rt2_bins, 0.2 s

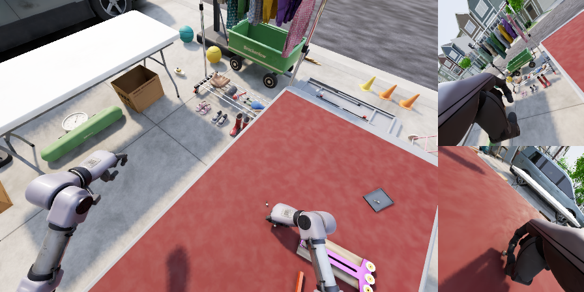R 368 -245 776, 0 1 -100, 47 88 0, 0, tips 16 39 108, 21 51 110, 5 45 62, -12 43 56, -28 40 51. L 509 359 1028, 26 0 -97, -91 35 -24, 9, tips 16 -29 108, 22 -63 110, 5 -43 74, -11 -40 66, -27 -37 59. Base. Head 0 58. Camera 229 0 1627, 53 0 -85, 0 -100 0

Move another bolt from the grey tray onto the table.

0 128 128 121 128 128 128 255 128 128 128 128 128 128 128 128 128 128 128 128 128 128 128 128 128 128 128 128 128 232 128 128 128 128 128 128 128 128 128 128 128 128 128 128 128 128 128 128 128 128
